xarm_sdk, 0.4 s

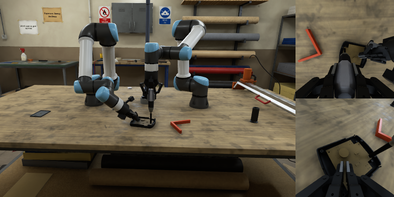R 447 -43 798, -41 62 -67, 69 69 21, 5. L 473 47 950, -1 0 -100, 0 -100 0, 31. Camera 1589 66 1260, -96 -3 -28, -4 100 1
right.set_servo_cartesian([446.6, -42.6, 798.0, 162.6, -45.6, 147.3])
right.set_gripper_position(45)
left.set_servo_cartesian([473.1, 46.5, 949.6, -179.8, 0.3, 0.0])
left.set_gripper_position(313)

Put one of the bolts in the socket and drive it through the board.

right.set_servo_cartesian([446.1, -41.8, 793.8, 162.5, -45.3, 147.5])
right.set_gripper_position(73)
left.set_servo_cartesian([472.6, 46.6, 943.6, -180.1, 0.2, 0.0])
left.set_gripper_position(217)
